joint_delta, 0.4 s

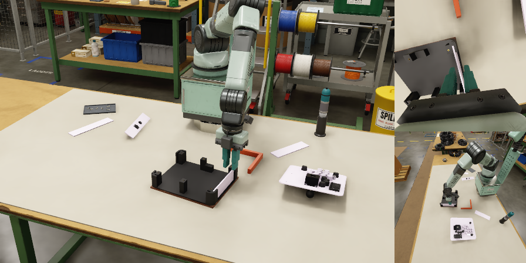R joints -41 54 -21 98 31 34 12, 458 194 94, 1 0 -100, 18 98 0, 20. Camera 1645 509 829, -84 -31 -45, -34 94 0

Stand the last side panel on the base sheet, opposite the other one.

R394427491630529450603534
